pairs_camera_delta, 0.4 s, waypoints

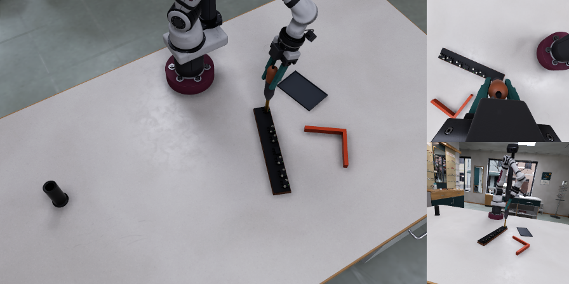R 165 -181 1261, -27 61 74, -45 -77 46, 32. Camera 1184, -1 -51 -86

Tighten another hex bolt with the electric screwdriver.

position x=-1 y=+3 z=+5 rotation rx=+0.1 ry=+0.0 rz=+0.1 grip=-32
